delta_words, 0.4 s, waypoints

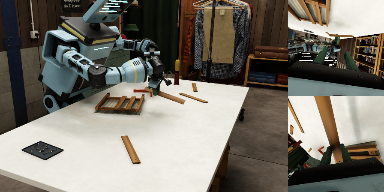R 80 442 1569, 5 82 57, -44 52 -73, 29. L 61 331 1835, 1 41 -91, 100 -6 -2, 54. Base. Camera 1328, 0 29 96, 100 -2 0

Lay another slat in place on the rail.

R left 23 up 36 away 40 tipaway 18 cw 13 tipleft 11 close 29 L left 48 down 6 near 23 tipnear 9 cw 4 tipright 3 B500500500
